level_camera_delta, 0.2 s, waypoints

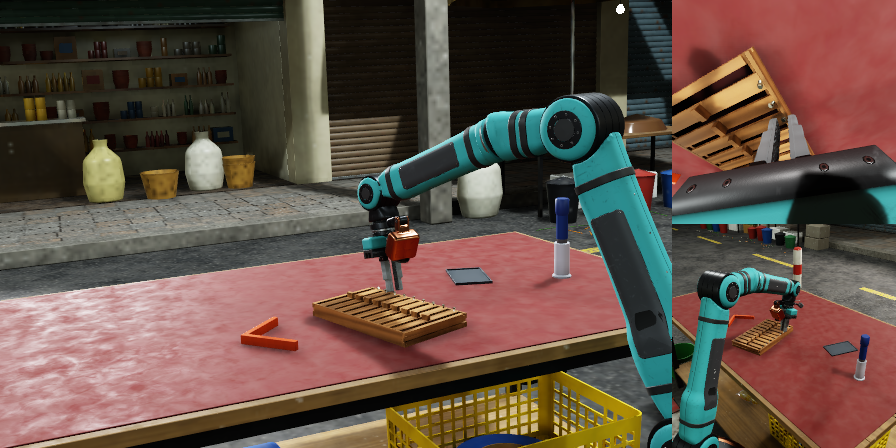R 113 482 1730, 10 97 -22, 90 0 43, 13. Base. Camera 532, -1 19 98, 100 5 0

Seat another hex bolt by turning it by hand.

R500505500500499500500 B500500500
